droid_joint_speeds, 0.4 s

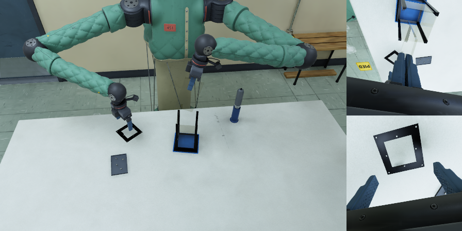R joints 71 69 -87 128 76 -82 -67, 573 -320 93, -1 2 -100, 80 61 1, 100. L joints 84 37 -72 123 -88 90 -20, 615 9 340, 5 -26 -96, 96 -25 12, 2. Torso joints 662. Base. Camera 1534 -140 1114, -69 5 -72, 8 100 -1

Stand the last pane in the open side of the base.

[-0.03, 0.00, -0.03, -0.01, -0.07, 0.01, -0.02, 0.09, 0.07, -0.12, -0.12, -0.10, 0.02, 0.18, 0.66, 1.00, 0.022, 0.000, 0.000, 0.000]
